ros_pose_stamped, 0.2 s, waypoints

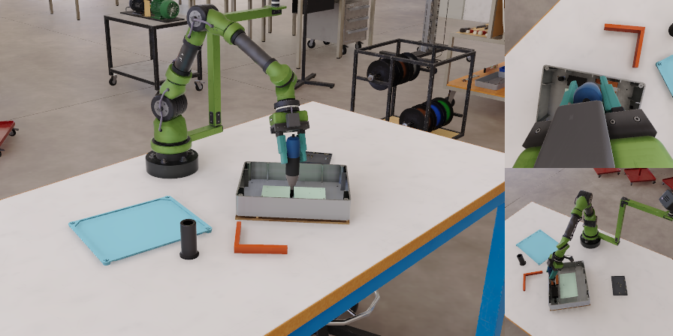R 501 21 174, 41 -24 -88, -50 -87 0, 42. Camera 1523 -1155 803, -65 65 -39, 71 71 0
pose: {position: {x: 0.5006, y: 0.0215, z: 0.1743}, orientation: {x: 0.937, y: -0.250, z: 0.236, w: 0.065}}
gripper: {position: 0.0416}

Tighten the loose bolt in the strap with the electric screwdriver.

pose: {position: {x: 0.5006, y: 0.0215, z: 0.1843}, orientation: {x: 0.938, y: -0.250, z: 0.233, w: 0.063}}
gripper: {position: 0.0015}
